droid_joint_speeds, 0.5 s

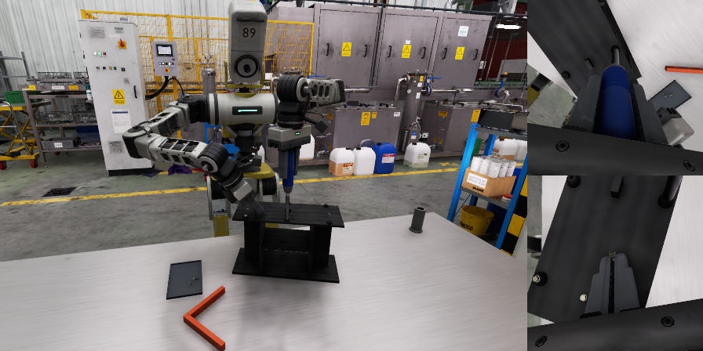R joints 75 32 -80 83 105 -67 126, 487 -34 205, -8 58 -81, 99 15 0, 2. L joints 105 6 -97 55 106 -94 78, 540 34 333, -1 0 -100, 50 -86 -1, 29. Torso joints 449. Base. Camera 1197 -186 570, -92 21 -34, 22 97 1

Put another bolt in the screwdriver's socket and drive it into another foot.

[0.00, 0.00, 0.00, 0.00, 0.00, 0.00, 0.00, 1.00, -0.01, 0.00, 0.00, 0.01, 0.00, 0.01, 0.00, 1.00, 0.000, 0.000, 0.000, 0.000]
